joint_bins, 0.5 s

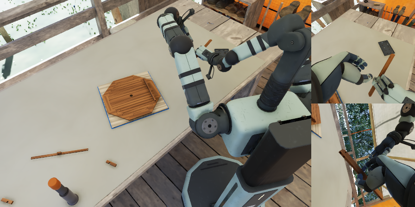R joints 130 -1 56 111 42 53 -31, 551 78 188, 75 -1 -66, 52 63 58, 3, tips 15 27 91, 16 48 92, 6 38 53, -8 36 47. L joints 137 8 3 61 -40 -58 49, 590 112 265, -40 -55 -73, -89 5 45, 24, tips 12 -21 104, 18 -57 105, 4 -57 105, -11 -58 102. Torso joints 599. Base. Camera -352 469 994, 61 -10 -79, -20 -98 -4

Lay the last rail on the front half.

107 115 140 117 177 174 153 0 128 128 128 128 128 128 128 128 128 128 128 128 113 136 157 124 135 122 151 76 128 128 128 128 128 128 128 128 128 128 128 128 128 128 128 128
